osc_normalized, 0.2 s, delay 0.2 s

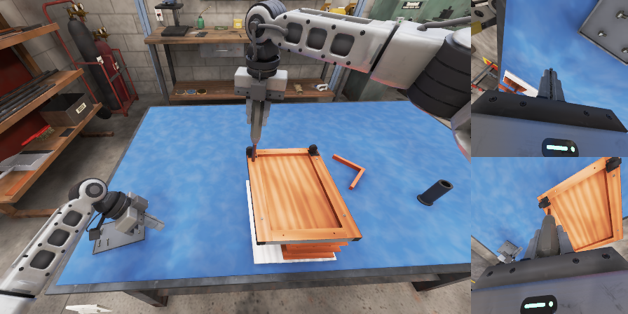R 535 -57 1090, 1 0 -100, -21 -98 0, 29. L 374 230 821, 0 -57 -82, 86 41 -29, 2. Base. Head 0 45. Camera 120 0 1365, 71 0 -71, 0 -100 0

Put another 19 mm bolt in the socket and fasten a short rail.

[0.000, 0.000, 0.000, 0.000, 0.000, 0.000, 1.00, 0.017, -0.117, 0.007, -0.143, 0.294, 0.317, 0.95, 0.000, 0.000, 0.000, 0.000, 0.000]
